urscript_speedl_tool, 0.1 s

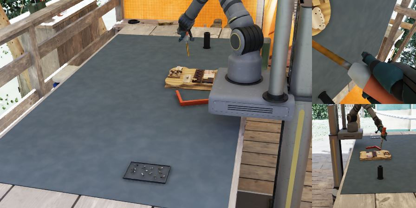R 152 615 1995, 60 41 69, -80 26 54, 0, tips 54 81 66, 18 34 78, 5 27 68. Base. Camera 831, -2 46 89, 100 4 0

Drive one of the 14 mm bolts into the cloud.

speedl(in_tool([0.116, -0.013, -0.150, -0.42, -0.08, -0.59]), a=5)
rq_move(255)
set_thumb([0.000, 0.000, 0.000])
set_index([0.000, 0.000, 0.000])
set_middle([0.000, 0.000, 0.000])
set_base([0.000, 0.000, 0.00])
